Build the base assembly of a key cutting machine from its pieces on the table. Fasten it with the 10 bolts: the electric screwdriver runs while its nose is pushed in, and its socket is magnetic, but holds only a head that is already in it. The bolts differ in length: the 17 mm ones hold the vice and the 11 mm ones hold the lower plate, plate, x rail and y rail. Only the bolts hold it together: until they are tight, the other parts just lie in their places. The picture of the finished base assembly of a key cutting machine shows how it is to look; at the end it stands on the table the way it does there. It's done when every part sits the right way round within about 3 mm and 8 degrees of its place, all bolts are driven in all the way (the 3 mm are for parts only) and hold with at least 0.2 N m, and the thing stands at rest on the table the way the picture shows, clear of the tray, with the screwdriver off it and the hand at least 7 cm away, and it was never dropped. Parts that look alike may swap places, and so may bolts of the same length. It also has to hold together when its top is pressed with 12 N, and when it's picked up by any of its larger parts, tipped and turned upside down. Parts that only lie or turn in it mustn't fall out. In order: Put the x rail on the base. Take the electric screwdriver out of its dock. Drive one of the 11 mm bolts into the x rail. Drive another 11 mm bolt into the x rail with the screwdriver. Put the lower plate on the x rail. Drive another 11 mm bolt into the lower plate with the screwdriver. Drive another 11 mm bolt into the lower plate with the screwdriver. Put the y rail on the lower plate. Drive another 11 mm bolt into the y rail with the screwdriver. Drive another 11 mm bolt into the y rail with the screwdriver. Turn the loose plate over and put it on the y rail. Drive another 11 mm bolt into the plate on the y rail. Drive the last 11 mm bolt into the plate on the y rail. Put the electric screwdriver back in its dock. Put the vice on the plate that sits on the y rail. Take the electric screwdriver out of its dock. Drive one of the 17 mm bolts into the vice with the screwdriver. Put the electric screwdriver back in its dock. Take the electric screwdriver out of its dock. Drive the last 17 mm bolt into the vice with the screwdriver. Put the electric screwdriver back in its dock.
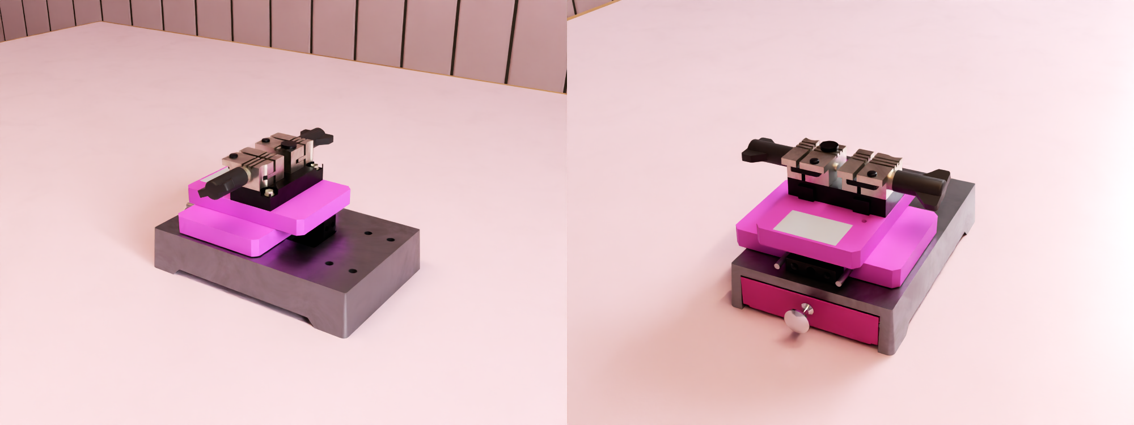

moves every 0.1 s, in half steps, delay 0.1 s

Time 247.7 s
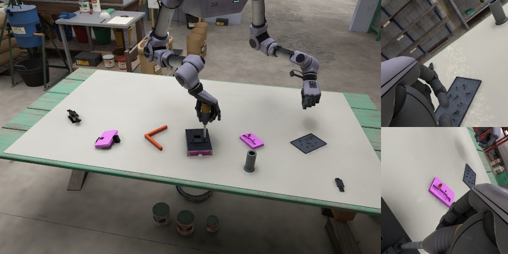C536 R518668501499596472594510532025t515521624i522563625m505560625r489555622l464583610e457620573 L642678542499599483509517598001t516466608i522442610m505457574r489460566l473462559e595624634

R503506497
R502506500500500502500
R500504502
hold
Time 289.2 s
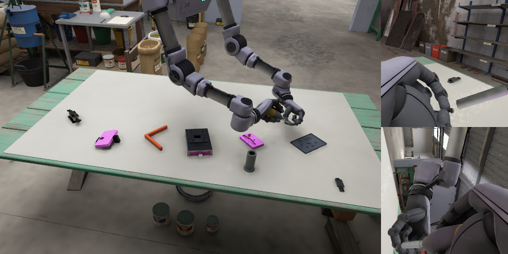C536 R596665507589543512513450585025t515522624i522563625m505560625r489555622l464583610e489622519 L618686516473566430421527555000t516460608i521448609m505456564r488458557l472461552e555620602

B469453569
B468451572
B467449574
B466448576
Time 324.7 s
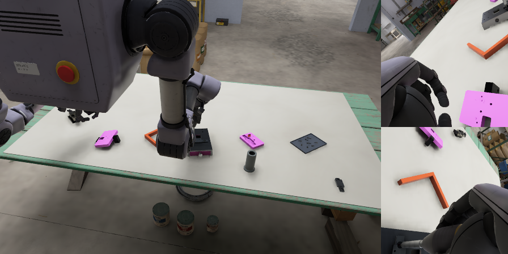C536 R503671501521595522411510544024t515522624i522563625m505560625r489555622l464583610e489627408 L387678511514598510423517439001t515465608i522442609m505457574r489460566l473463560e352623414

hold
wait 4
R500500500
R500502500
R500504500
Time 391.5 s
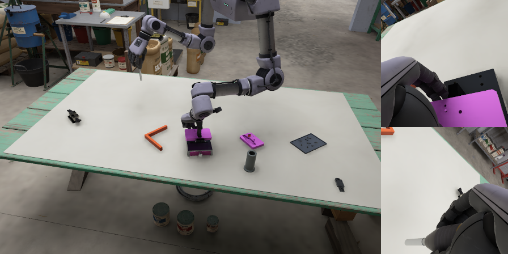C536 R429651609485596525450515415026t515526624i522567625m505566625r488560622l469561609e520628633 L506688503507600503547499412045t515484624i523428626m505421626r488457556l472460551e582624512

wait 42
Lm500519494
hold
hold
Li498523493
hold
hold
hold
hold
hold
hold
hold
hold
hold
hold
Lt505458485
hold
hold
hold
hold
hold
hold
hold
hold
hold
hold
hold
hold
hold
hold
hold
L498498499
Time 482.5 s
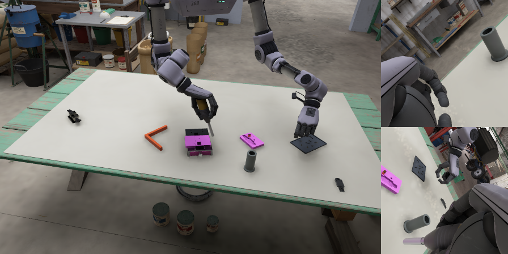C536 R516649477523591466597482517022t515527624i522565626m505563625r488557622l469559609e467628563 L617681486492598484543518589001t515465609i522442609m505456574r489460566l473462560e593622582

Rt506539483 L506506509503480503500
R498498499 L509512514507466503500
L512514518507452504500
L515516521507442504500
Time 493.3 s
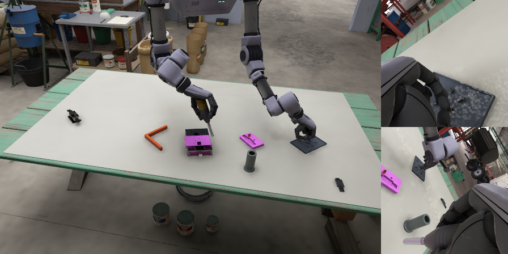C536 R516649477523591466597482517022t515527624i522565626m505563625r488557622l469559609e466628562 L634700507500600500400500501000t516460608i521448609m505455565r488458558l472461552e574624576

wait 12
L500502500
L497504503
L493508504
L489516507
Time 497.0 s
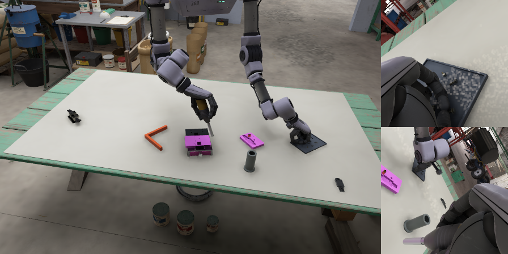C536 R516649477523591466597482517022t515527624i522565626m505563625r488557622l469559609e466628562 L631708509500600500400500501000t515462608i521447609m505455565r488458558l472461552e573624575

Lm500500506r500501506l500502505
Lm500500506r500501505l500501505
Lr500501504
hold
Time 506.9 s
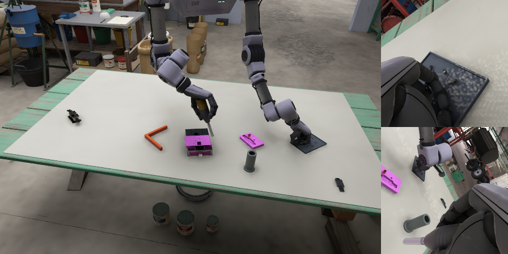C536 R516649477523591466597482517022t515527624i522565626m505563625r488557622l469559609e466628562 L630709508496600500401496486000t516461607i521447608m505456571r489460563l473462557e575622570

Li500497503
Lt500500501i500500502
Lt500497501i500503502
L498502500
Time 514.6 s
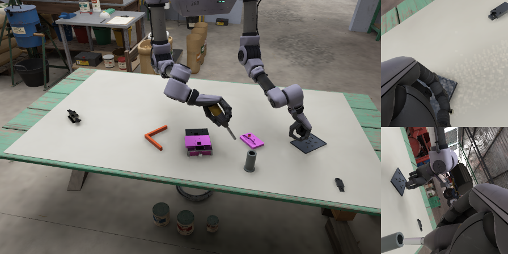C536 R535652472555573458583460538022t515527624i522565626m505563625r488557622l469559609e467628558 L619693498470595494405471514000t515459608i521449609m505455565r488458557l472460552e572624576

R575516479478484468500m499490496 L448478444469542524500
R562516477484490477500m499490496 L446484443464540521500
R549516480491494486500m499490496 L444484443461538517500
R531514485m499490496 L444482445460534511500
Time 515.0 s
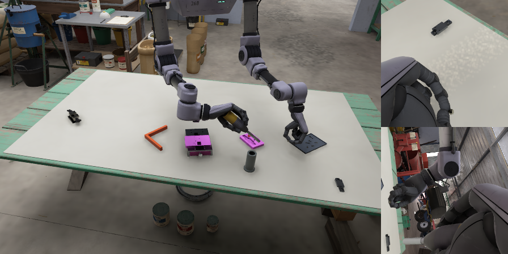C536 R552655468574550456567449554022t515527624i522565626m505563625r488557622l469559609e473626547 L607688486451586486421463549000t515459608i521449609m505455565r488458557l472460552e573624576

R518508490m499490496 L442480444455530508500
R511504493m499490496 L442478446454526505500
R505502497m499490496 L442476446453524501500
Rm499490496 L443474448452520499500
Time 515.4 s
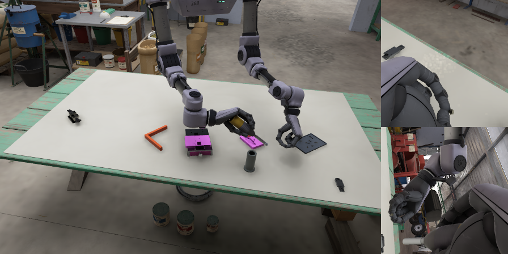C536 R557658465576547456565448556022t515527624i522565626m505563625r488557622l469559609e477624543 L594683473442577473438479575000t515459608i521449609m505455565r488458557l472460552e571624576

Rm499490496 L450476452456514498500
Rm499490496 L458482462465508498500i500504497
Rm499490496 L469486472475504498500
Rm499490496 L481490482483502498500
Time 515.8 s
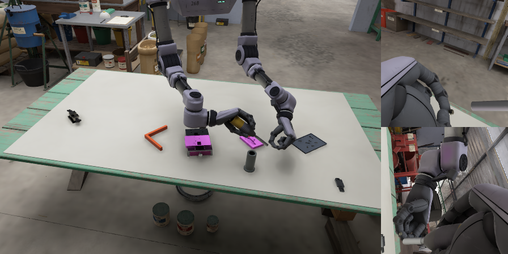C536 R557658465576547456565448556022t515527624i522565626m505563625r488557622l469559609e477624542 L583678463439567458447505585000t516459608i521449609m505455565r488458557l472460552e568624575

Rm499490496
Rm499490496 L500498498
hold
hold
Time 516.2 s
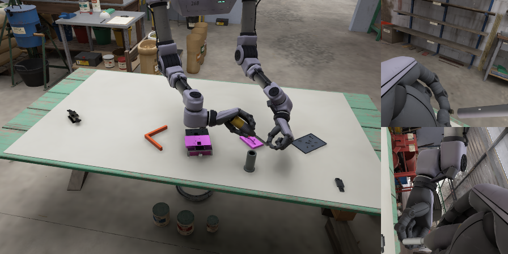C536 R557658465576547456565448556022t515527624i522565626m505563625r488557622l469559609e477624543 L581677460440565453448512584000t516459608i521449609m505455565r488458557l472460552e568624574

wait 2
B500500501
B497496509
B492489525
B487480543
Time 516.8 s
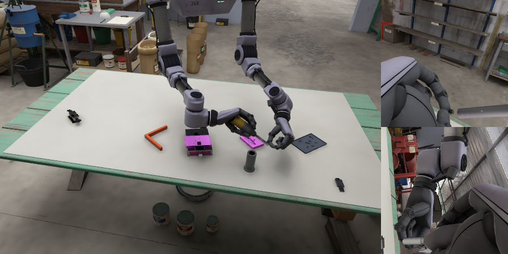C536 R558658466577547457564448557022t515527624i522565626m505563625r488557622l469559609e477624542 L582676462440565452446512583000t516459608i521449609m505455565r488458557l472460552e567624575

B483474555
B481472561
B482474558
B485478549
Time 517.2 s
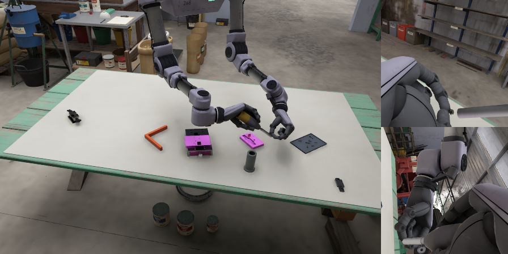C536 R565658478583548470554448567022t515527624i522565626m505563625r488557622l469559609e473624540 L589677478449564443433512574000t516459608i521449609m505455565r488458557l472460552e557624586

B490484535
B495493516
B496496512
B490492524
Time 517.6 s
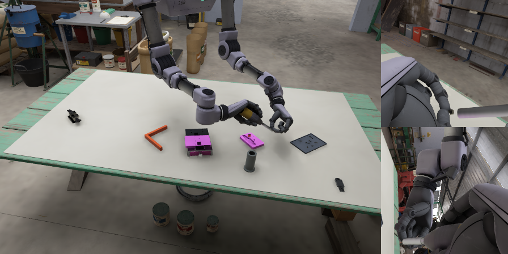C536 R568658485585548478547448571022t515527624i522565626m505563625r488557622l469559609e470624538 L593677487454564439427512567000t516459608i521449609m505455565r488458557l472460552e549624593

B482486542
B477481555
B475479560
B475479559
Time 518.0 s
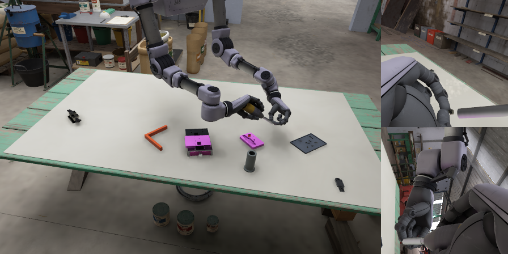C536 R573658499587548489537448577022t515527624i522565626m505563625r488557622l469559609e469624539 L596677504463565433419512557000t516459608i521449609m505455565r488458557l472460552e541624602

B480483548
B487488533
B494495514
hold
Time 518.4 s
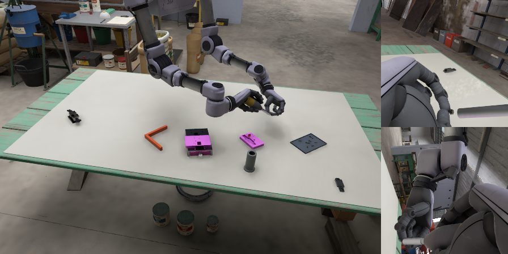C536 R574658513588548501527448581022t515527624i522565626m505563625r488557622l469559609e466624539 L597677521472564429412512546000t516459608i521449609m505455565r488458557l472460552e528624612

hold
hold
hold
hold
hold
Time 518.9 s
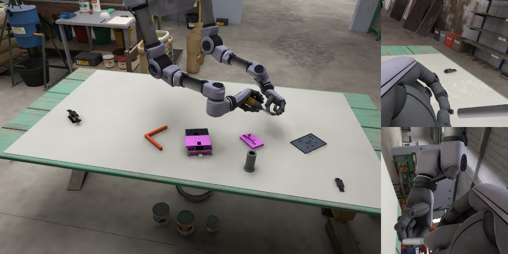C536 R574658512588547501527448581022t515527624i522565626m505563625r488557622l469559609e466624539 L597677520472565429412512546000t516459608i521449609m505455565r488458557l472460552e528624612

hold
Rm499490495
Rm499490495
Rm499490496 L500498500
Rm499491496
Rm499491496
Rm499490496
Rm499490496
Rm499490496
Rm499490496
Rm499490496
Rm499490496
Rm499490496
Rm499490496
Rm499490496
Rm499490496
Rm499490496
Rm499490496
Rm499490496
Rm499490496
Rm499490495
Rm499490495
Rm499490496
Rm499491496
Rm499491496
Rm499490496
Rm499490496
Rm499490496
Rm499490496
Rm499490496
Rm499490496
Rm499490496
Rm499490496
Rm499490496
Rm499490496
Rm499490496
Rm499490496
Rm499490495
Rm499490495
Rm499490496
Rm499491496
Rm499491496
Rm499490496
Rm499490496
Rm499490496
Rm499490496
Rm499490496
Rm499490496
Rm499490496
Rm499490496
Rm499490496
Rm499490496
Rm499490496
Rm499490495
Rm499490495
Rm499490496
Rt505539483m499491496
Rm499491496 L500502500501498504500
Rm499490496 L498502499499496506500
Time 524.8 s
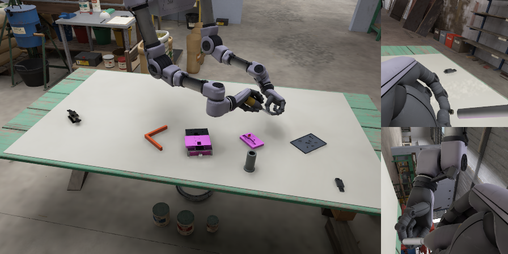C536 R574658512588547501527448581022t515527624i522565626m505563625r488557622l469559609e466624539 L597676520472565429412512546000t516459608i521449609m505455565r488458557l472460552e528624612

Rm499490496 L496502499499496506500
Rm499490496 L494500499499496506500
Rm499490496
Rm499490496 L497498497
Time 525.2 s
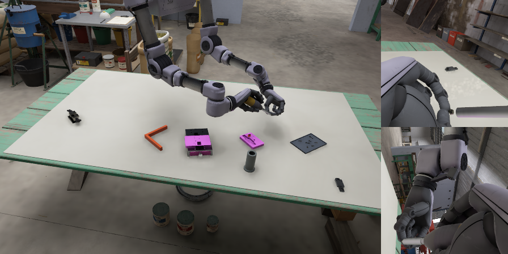C536 R574658512588547501527448581022t515527624i522565626m505563625r488557622l469559609e466624539 L596677520471563428410508544000t516459608i521449609m505455565r488458557l472460552e527624612

Ri498475490m499490496
Rm499490496
Rm499490495
Rm499490495
hold
Rm499491496
Rm499490496
Rm499490496 L498500500
Rm499490496 L496500501500498500500t501499500i500503498m500501501r500500501l500500501
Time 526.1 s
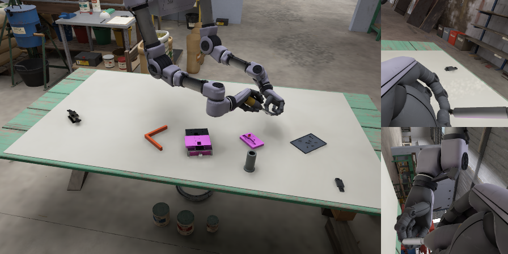C536 R574658512588547501527448581022t515527624i522565626m505563625r488557622l469559609e466624539 L596676520471563428410508543000t516459608i521449609m505455565r488458557l472460552e526624612

Rm499490496
Rm499490496 Ll500501501
Rm499490496 L500498500m500500501r500501501l500501501
Rm499490496
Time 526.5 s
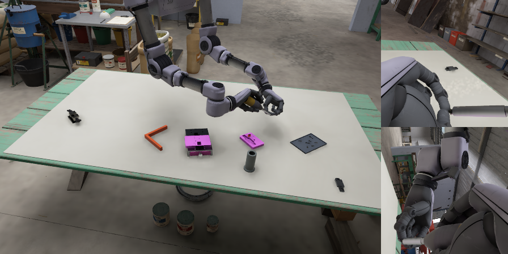C536 R574658512588548501527448581022t515527624i522565626m505563625r488557622l469559609e466624539 L595676520471563428410508543000t516459608i521449609m505456565r488458558l472460553e525624612

Rm499490496 L498500499m500500501r500500501
L498500499m500500501r500500501
hold
L500500498l500500501
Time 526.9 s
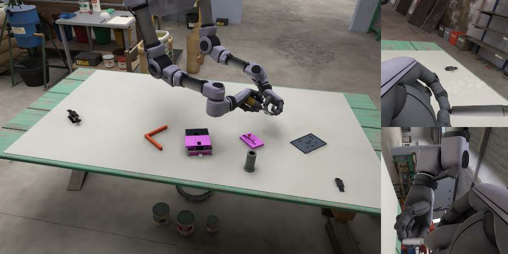C536 R574658512588547501527448581022t515527624i522565626m505563625r488557622l469559609e466624539 L595676520471563428410508543000t516459608i521449609m505456567r488458559l473461554e525624612

hold
L501498498
L501496498
L502496500
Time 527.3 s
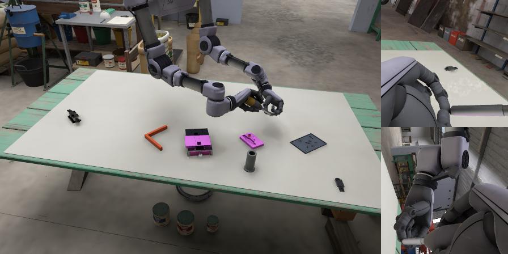C536 R574658512588548501527448581022t515527624i522565626m505563625r488557622l469559609e466624539 L595676520471563428410508543000t516459608i521449609m505456567r488459560l473461555e525624611

L500496502m500500501
L501498504
Rm499490495 L499500504
Rm499490495 L499502502
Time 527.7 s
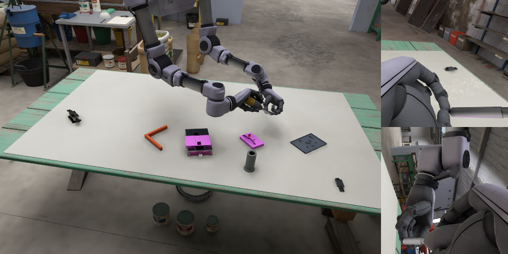C536 R574658512588547501527448581022t515527624i522565626m505563625r488557622l469559609e466624539 L595676520471563428410508543000t516459608i521449609m505456568r488459560l473461555e525624612

Rm499490496 L498502500
Rm499490496 L498502499t500499500
Rm499490496 L499502496
Rm499490496 L499502496
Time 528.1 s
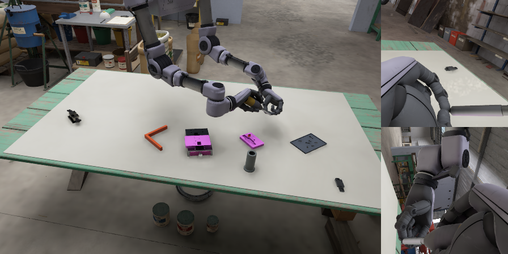C536 R574658512588548501527448581022t515527624i522565626m505563625r488557622l469559609e466624538 L595676520471563428410508543000t516459608i521449609m505456568r488459560l473461555e524624612

Rm499490496 L501500496
Rm499490496 L501498498
Rm499490496
Rm499490496 L500498502
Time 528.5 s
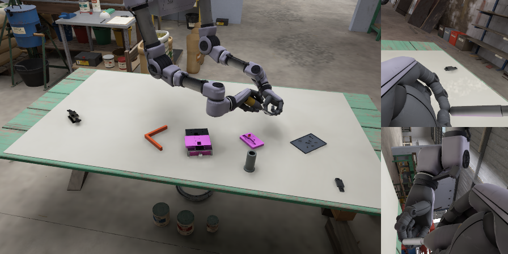C536 R574658512588548500528448581022t515527624i522565626m505563625r488557622l469559609e466624539 L595676520471563428410508543000t516459608i521449609m505456568r488459560l473461555e525624611

Rm499490496 L498498500
Rm499490495
Rm499490495
Rm499490496
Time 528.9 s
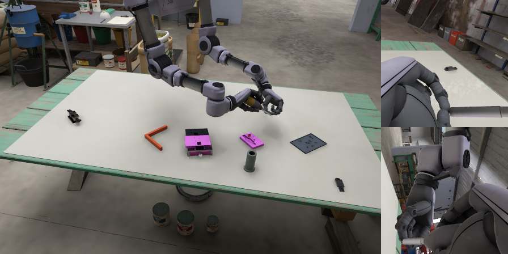C536 R574658512588548501528448581022t515527624i522565626m505563625r488557622l469559609e466624539 L595676520471563428410508543000t515459608i521449609m505456568r488459560l473461555e524624612

Rm499491496 L498498500
Rm499491496
Rm499490496 L502500500
Rm499490496 L504502499i500503498
Rm499490496 L504502501
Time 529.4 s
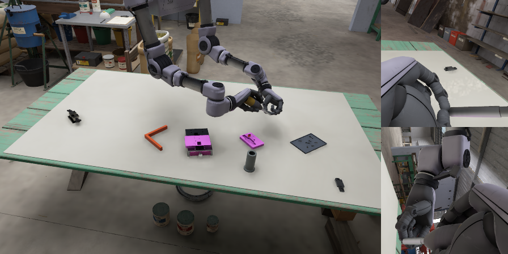C536 R574658512588548501527448581022t515527624i522565626m505563625r488557622l469559609e466624539 L594676520471563428410508543000t515459608i521449609m505456568r488459560l473461555e524624612

Rm499490496 L504502501
hold
Rm499490495
Rm499490495
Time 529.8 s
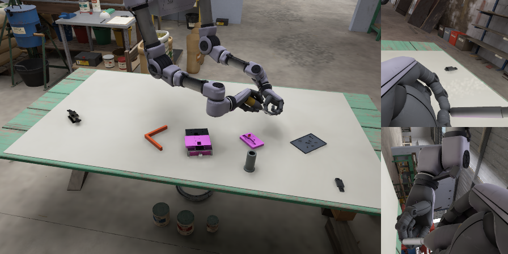C536 R574658512588548500528448581022t515527624i522565626m505563625r488557622l469559609e466624539 L595676520471563428410508543000t515459608i521449609m505456568r488459560l473461555e525624612

hold
Rm499491496
Rm499491496
Rm499491496
Rm499490496
Rm499490496
Rm499490496
Rm499490496
Rm499490496
hold
Rm499490495
Rm499490495
hold
Rm499491496
Rm499491496
Rm499491496
Rm499490496
Rm499490496
Rm499490496
Rm499490496
Rm499490496
hold
hold
hold
Rm499490495
Rm499490495
hold
Rm499491496
Rm499491496
Rm499491496
Rm499491496
Rm499490496
Rm499490496
Rm499491496
Rm499490496
Rm499490496
Rm499490496
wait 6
L500502500i500502499
Lt500499500i500501500
Rm499491496 Lt500501500i500499500
Rm499491496
